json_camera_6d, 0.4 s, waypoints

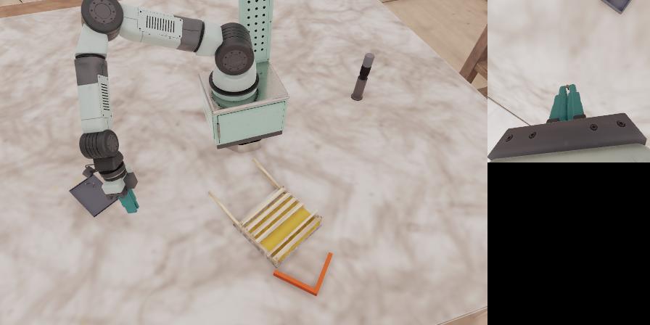R -328 131 1053, 20 80 57, 8 -59 80, 6. Camera 1010, 0 -62 -78
{"arm": {"position": [-0.328, 0.131, 1.053], "rotation": [-0.976, 0.115, 0.184, 0.082, -0.593, 0.801], "gripper": 0.006}}

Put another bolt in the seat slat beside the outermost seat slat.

{"arm": {"position": [-0.183, 0.150, 1.020], "rotation": [-0.991, 0.075, -0.114, -0.137, -0.513, 0.847], "gripper": 0.011}}
